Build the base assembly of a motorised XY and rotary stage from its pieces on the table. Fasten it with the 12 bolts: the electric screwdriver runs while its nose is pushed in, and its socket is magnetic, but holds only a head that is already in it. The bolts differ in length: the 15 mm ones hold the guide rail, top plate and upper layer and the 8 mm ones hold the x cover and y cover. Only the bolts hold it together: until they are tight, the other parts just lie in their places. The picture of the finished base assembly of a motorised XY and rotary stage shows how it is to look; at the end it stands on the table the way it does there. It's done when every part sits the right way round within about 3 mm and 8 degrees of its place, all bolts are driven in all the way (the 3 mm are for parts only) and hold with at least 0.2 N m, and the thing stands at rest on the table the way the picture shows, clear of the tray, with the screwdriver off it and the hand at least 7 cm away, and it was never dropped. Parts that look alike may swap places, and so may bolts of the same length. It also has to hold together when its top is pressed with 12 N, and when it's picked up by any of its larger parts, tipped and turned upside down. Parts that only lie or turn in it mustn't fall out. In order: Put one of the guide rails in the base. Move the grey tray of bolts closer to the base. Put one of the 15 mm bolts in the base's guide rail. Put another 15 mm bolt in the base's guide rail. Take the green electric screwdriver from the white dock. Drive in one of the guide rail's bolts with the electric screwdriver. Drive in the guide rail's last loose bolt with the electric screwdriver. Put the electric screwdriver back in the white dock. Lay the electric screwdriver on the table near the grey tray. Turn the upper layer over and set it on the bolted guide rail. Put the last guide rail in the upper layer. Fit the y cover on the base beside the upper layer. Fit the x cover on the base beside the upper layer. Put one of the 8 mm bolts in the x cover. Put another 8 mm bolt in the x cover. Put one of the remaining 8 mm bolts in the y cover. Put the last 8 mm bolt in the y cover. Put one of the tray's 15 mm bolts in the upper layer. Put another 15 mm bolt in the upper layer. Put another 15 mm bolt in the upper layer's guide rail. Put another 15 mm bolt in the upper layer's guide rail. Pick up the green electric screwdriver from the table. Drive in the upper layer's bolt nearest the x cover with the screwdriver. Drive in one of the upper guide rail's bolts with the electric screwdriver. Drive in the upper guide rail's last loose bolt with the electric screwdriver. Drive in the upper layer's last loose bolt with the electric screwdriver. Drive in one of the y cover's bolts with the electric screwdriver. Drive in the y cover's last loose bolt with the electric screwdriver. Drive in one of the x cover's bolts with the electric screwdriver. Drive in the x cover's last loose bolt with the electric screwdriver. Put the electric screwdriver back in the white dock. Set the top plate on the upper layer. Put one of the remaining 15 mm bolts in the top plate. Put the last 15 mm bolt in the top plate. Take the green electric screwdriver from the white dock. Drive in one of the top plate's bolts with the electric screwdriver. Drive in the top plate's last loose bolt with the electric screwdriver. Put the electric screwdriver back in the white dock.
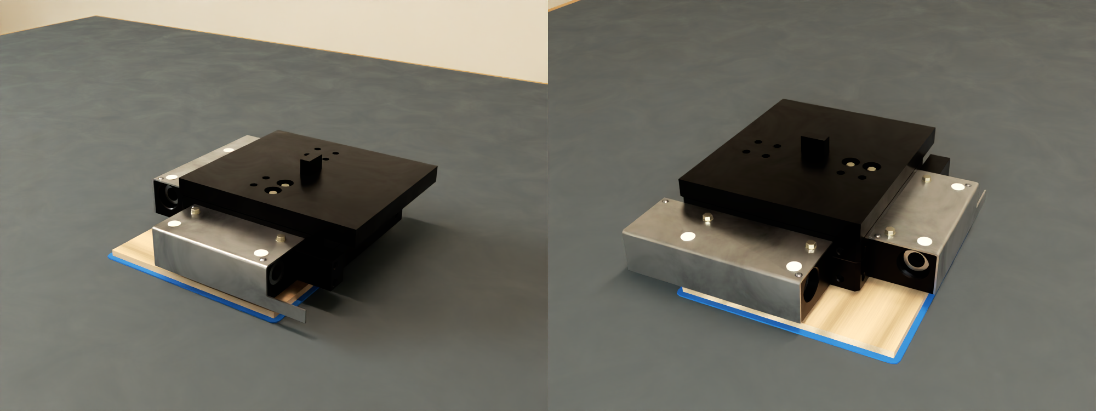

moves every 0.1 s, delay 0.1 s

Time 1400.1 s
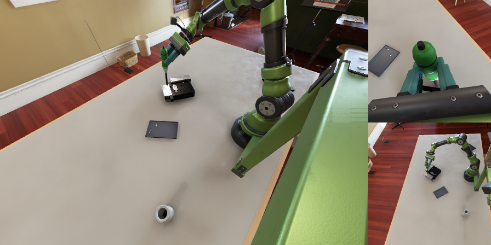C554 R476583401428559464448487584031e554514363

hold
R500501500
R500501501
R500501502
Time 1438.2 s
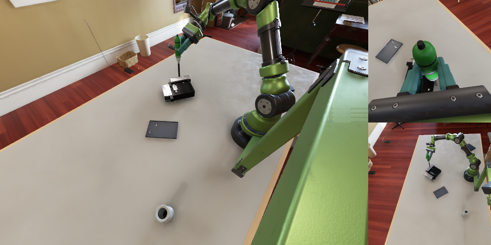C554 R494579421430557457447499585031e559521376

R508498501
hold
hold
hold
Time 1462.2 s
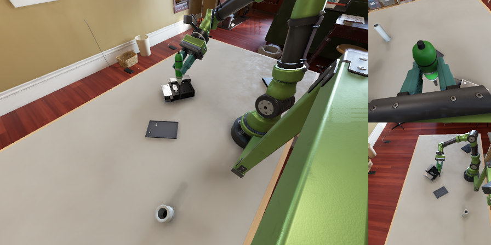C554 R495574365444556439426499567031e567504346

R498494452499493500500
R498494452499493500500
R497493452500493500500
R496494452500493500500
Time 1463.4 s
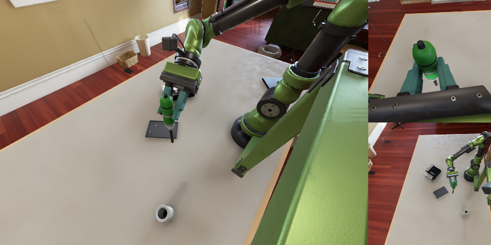C554 R490566300466557425409499541031e578502325

R496494452499493500500
R497493452499493500500
R497493453500493500500
R496493453500493501500
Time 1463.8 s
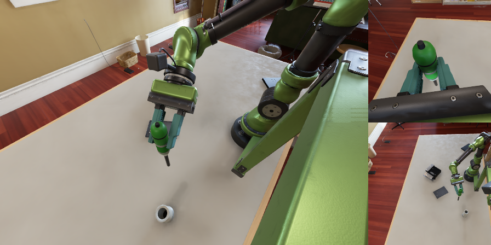C554 R488564278475556421405500530031e575502326

R496494454499494501500
R496495457499495500500
R496498464499495500500
R497503474500496500500
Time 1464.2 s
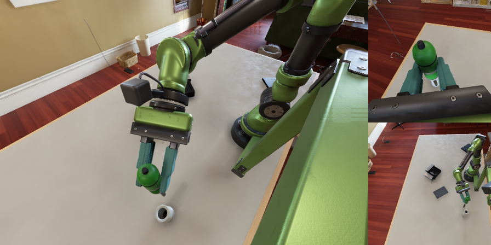C554 R487562258483556419402499521031e566503329

R498509485500498500500
R498515494
R499521499
R499527501
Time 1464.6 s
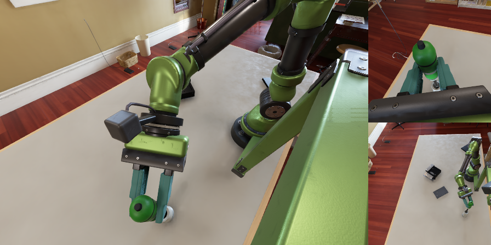C554 R486566250486556419401499517031e558504330

R500531501
R500532500
R500531500
R500527501
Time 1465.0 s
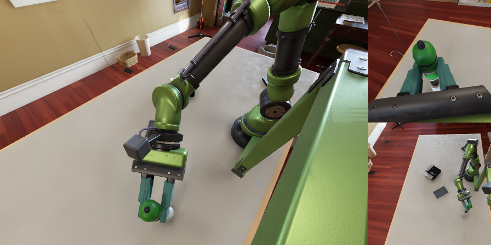C554 R486579250486556418401499517031e551507332

R500521501
R500515501
R500509500
R500506500
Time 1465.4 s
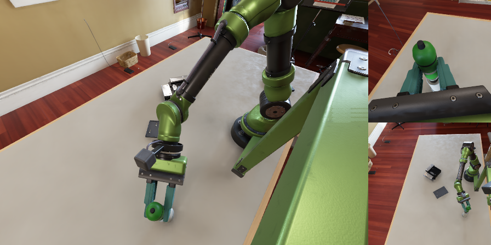C554 R486589250486556418401499517031e544510335

hold
hold
hold
hold
hold
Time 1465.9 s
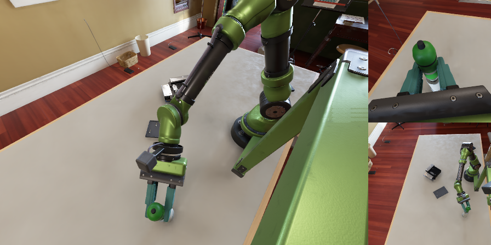C554 R486590250486556419401499517031e543511335

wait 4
R500501500
R500504500
R500505500
R500505501
R500505501
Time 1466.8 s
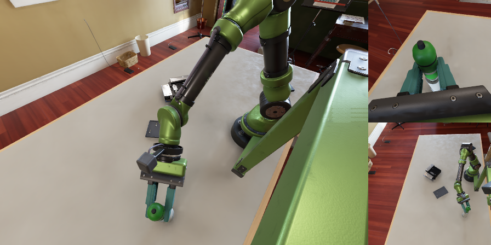C554 R486592250486556419401499517031e542511335

R500505500
R500504500
hold
hold
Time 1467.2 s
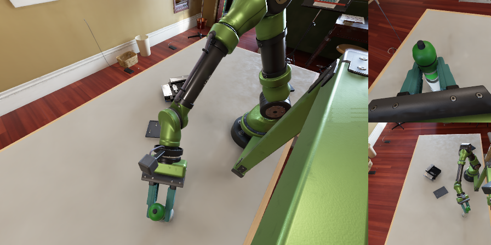C554 R486594250486556418401500517031e540512336

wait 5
R500500501500500501523
hold
R499500501501500500500
hold
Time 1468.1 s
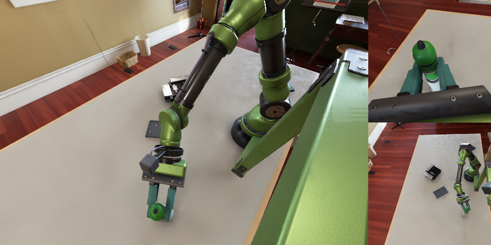C554 R486594250486555418401499517031e540512336

R500500500
hold
hold
hold
hold
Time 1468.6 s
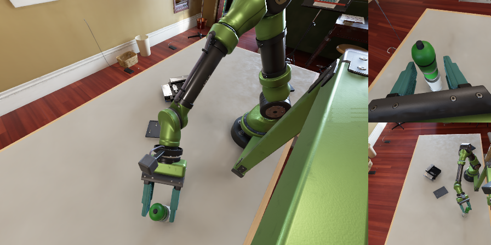C554 R486594250486556419401499517054e540512336

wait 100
R501500503
R502499508
R503497514
R505497519
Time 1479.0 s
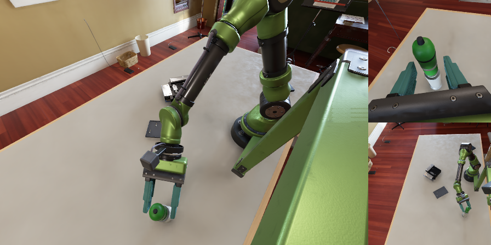C554 R487594252486556419401499517054e541512336

R508499525502500500500
R512502530505499500500
R516506534507499500500
R519510538509499500500
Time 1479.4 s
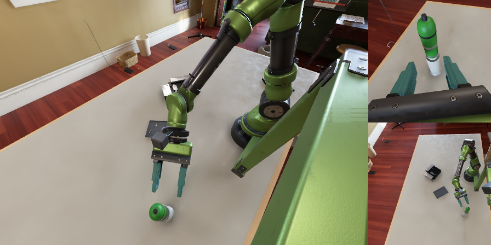C554 R491594264486560421401498516054e549508337

R521512541511498499500
R520513543511498499500
R518512545510498500500
R517511545510498500500
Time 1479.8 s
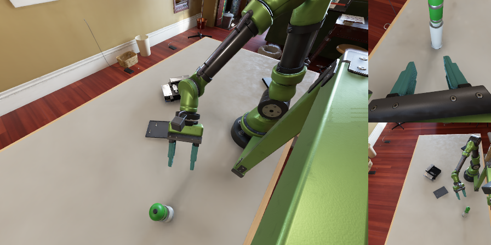C554 R500599283488571431401496514054e560504335

R516510545509499499500
R515509546507499499500
R514508547506499499500
R513507547506499499470
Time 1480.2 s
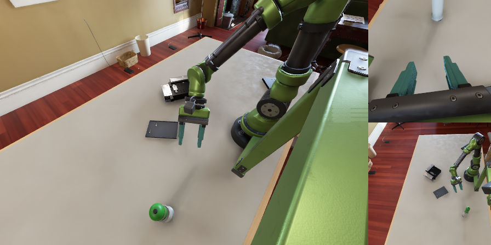C554 R507603303489579440401495512054e567503333

R513506547505498499500
R513504548504498500500
R513503548504499500500
R514504547504500499500
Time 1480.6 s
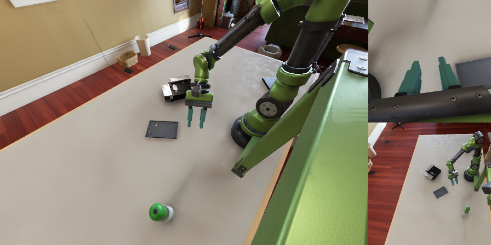C554 R513605326490583446401495510024e569503335

R515504546503499499500
R517503546503499500500
R519503545503500500500
R521503543503500500500
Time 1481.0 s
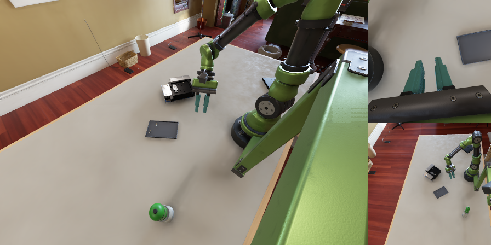C554 R520607344491585449401495509024e569503339

R524503541502499499500
R527502540502499499500
R529502538
R530502536502499500500
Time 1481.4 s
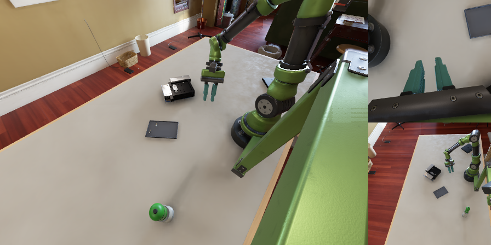C554 R531607362492587451400495508024e569504344

R533502534503499500500
R536502532
R538503529502500499500
R539502527502500499500
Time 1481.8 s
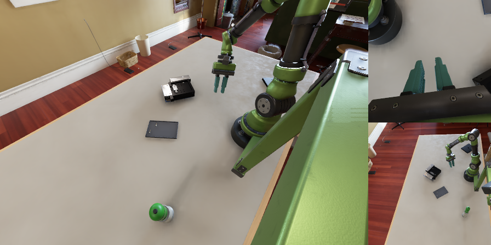C554 R546608377492588453400495508024e571505349

R541502524502499499500
R542503522503499499500
R543503519
R544502517502500500500
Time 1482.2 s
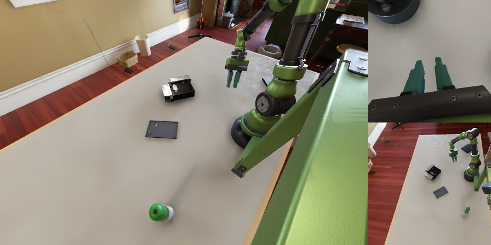C554 R565609387493590456400495507024e574506354

R545503515503499500500
R546503514503499499500
R545503513504500499500
R545504513504499499500
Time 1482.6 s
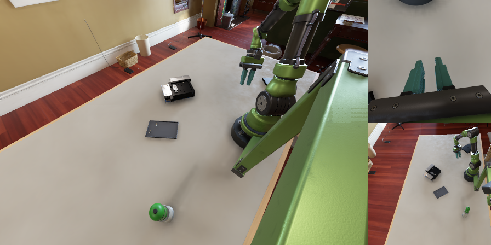C554 R585610394493591460400495506024e578507358

R545505513504499499500
R546505513505499499500e505506513
R546505514506499499500
R545505515506499499500e504509517
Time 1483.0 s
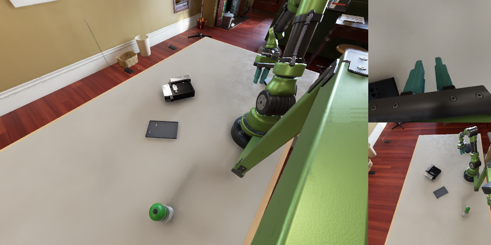C554 R605612399494594466400496504024e582510363

R546507516507499499500e503512520
R544509518508498499500e504513521
R544509519509498498500e505515522
R543509521510498498500e505517523
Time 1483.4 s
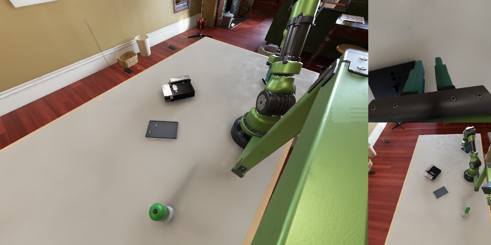C554 R625616407496597476400496502024e584515371

R542511522511498498500e507519523
R541512522511498498500e509521522
R536511522511498498500e509520520
R529509520510498498500e508518516
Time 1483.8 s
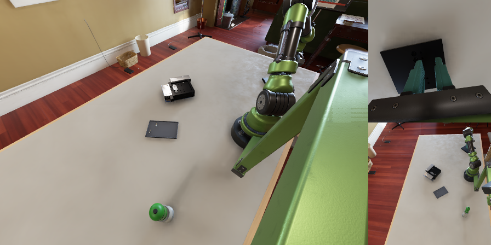C554 R644620416499600491400499498024e588523382

R520506515507499499500
R512504509504499499500e505508506
R505502504
R500501502501500500500
